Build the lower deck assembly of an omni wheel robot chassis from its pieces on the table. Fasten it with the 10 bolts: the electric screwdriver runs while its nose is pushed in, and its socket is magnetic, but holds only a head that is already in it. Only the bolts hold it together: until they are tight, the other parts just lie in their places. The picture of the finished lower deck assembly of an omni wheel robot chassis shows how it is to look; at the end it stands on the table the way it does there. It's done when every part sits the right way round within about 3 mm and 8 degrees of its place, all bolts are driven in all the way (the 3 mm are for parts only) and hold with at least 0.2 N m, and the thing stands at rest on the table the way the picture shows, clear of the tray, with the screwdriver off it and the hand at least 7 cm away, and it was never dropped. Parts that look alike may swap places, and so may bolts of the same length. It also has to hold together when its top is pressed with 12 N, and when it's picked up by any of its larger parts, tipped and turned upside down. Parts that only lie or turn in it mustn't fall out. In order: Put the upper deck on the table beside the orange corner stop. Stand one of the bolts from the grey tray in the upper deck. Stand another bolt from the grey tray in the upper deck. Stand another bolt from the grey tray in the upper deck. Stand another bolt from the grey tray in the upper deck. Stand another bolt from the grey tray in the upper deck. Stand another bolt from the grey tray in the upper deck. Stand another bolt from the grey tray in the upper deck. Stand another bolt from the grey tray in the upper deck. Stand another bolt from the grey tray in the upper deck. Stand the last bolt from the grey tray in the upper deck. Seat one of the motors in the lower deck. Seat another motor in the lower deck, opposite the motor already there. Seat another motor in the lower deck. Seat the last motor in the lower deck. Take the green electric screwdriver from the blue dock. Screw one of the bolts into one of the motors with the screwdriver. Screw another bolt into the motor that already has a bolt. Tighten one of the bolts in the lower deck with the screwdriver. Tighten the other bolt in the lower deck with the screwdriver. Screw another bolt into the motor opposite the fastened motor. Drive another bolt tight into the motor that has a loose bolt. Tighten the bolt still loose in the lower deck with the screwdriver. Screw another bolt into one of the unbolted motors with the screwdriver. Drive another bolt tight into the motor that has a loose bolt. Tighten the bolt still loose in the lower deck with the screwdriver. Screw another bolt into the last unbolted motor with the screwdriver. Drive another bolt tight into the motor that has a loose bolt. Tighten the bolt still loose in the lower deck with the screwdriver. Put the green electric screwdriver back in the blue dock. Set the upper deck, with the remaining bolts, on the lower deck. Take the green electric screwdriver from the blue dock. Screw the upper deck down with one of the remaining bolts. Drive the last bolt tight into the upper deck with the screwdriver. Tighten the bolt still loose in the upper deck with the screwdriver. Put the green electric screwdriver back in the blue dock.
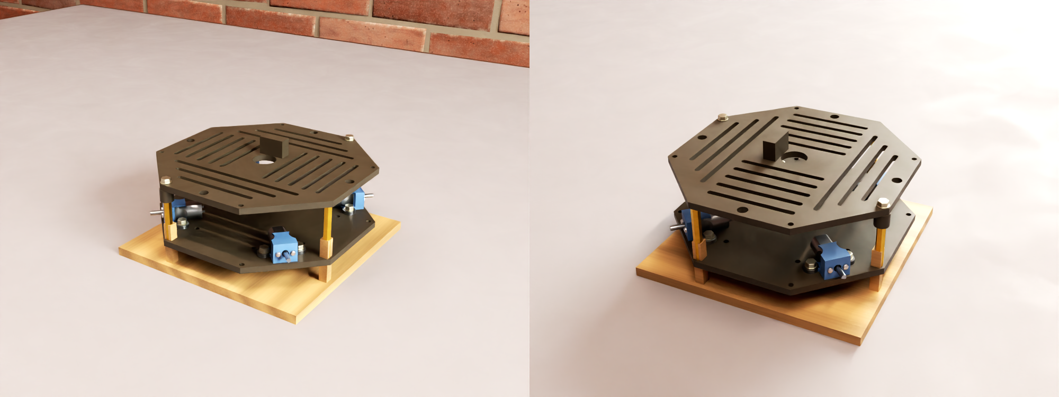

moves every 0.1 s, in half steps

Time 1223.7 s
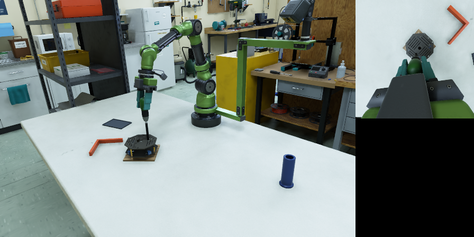C522 R456592508482597481427500568036e515516576

R502510502
hold
hold
hold
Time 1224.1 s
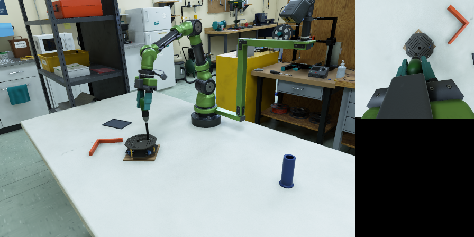C522 R456592508483597481427500568036e515516576

hold
hold
hold
hold
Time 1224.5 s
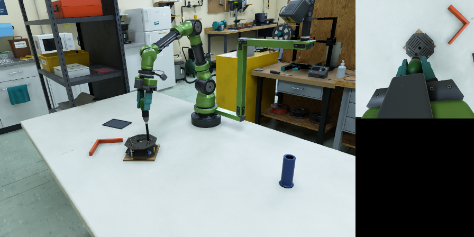C522 R456592508483597481427501568036e515516576

R500498500
R500478502
R500466500
R500468500
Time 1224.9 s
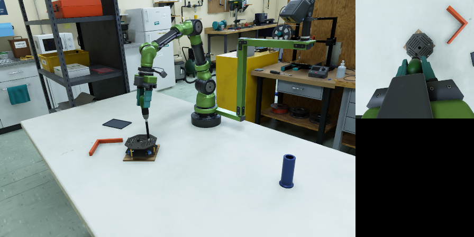C522 R456588508483597481427500568036e516516576

hold
hold
R500498500
hold
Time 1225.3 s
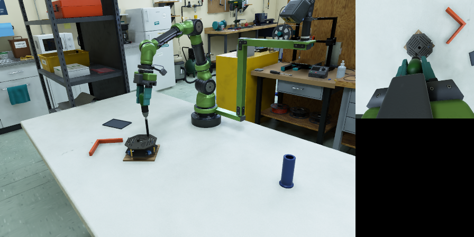C522 R457587508483597481427500568036e516516576

hold
hold
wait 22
R508492489500496500500
R518482472500492500500
